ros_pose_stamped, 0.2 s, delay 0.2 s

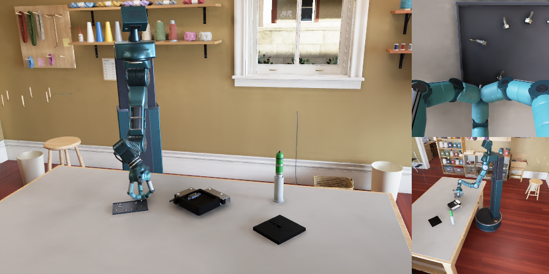R 498 -62 776, 0 0 -100, -53 -85 0, 1, tips 0 -8 136, 8 5 136, -7 4 135. Base. Camera 2071 -161 1548, -92 24 -30, 26 97 -3
pose: {position: {x: 0.4976, y: -0.0617, z: 0.7760}, orientation: {x: 0.961, y: -0.278, z: 0.001, w: 0.001}}
gripper: {position: 0.0007}
thumb: {thumb_x: 0.0000, thumb_y: -0.0083, thumb_z: 0.1361}
index: {index_x: 0.0082, index_y: 0.0047, index_z: 0.1363}
middle: {middle_x: -0.0071, middle_y: 0.0041, middle_z: 0.1354}
base: {forward: 0.0000, left: 0.0000, turn_left: 0.000}

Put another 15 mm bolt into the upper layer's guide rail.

pose: {position: {x: 0.4979, y: -0.0618, z: 0.7752}, orientation: {x: 0.961, y: -0.278, z: 0.001, w: 0.001}}
gripper: {position: 0.0024}
thumb: {thumb_x: 0.0000, thumb_y: -0.0098, thumb_z: 0.1361}
index: {index_x: 0.0092, index_y: 0.0052, index_z: 0.1363}
middle: {middle_x: -0.0086, middle_y: 0.0051, middle_z: 0.1370}
